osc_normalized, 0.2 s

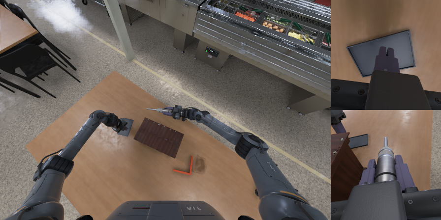R 527 0 152, 25 91 -32, 96 -26 0, 34. L 412 319 63, -2 -10 -99, -77 64 -6, 2. Base. Head 0 68. Camera 217 0 937, 37 0 -93, 0 -100 0

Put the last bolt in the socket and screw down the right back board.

[0.000, 0.000, 0.000, 0.000, 0.000, 0.000, 1.00, 0.085, -0.033, 0.022, 0.002, -0.068, 0.206, 1.00, 0.000, 0.000, 0.000, 0.000, 0.000]
